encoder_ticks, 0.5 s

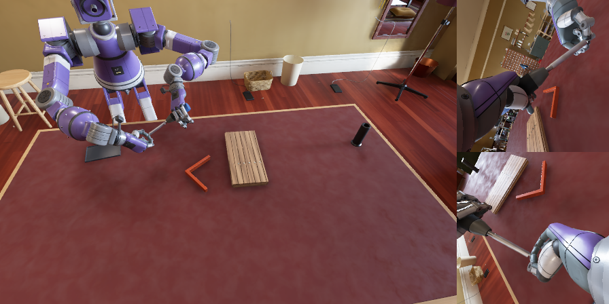R joints 101 15 -68 55 108 -79 39, 540 56 90, -76 53 -37, 61 41 -68, 0, tips 18 41 106, 19 54 107, 7 45 62, -10 43 56. L joints 92 63 -67 125 20 -62 34, 583 225 143, 50 31 -81, -81 50 -31, 0, tips 19 -68 114, 22 -74 125, 5 -42 121, -13 -61 121. Torso joints 333. Base. Camera 1361 67 789, -62 28 -73, 40 92 2
3202,2222,1272,2679,3282,1147,2492,0,18,41,106,19,54,107,7,45,62,-10,43,56,3098,2765,1288,3467,2280,1344,2438,0,19,-68,114,22,-74,125,5,-42,121,-13,-61,121,333,0,0,2048

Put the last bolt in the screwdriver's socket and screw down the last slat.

3196,2346,1224,2956,3141,1354,2672,0,18,44,104,20,48,103,7,45,62,-10,43,57,3101,2766,1290,3469,2286,1343,2437,0,21,-88,99,21,-63,123,5,-38,118,-13,-61,121,332,0,0,2048
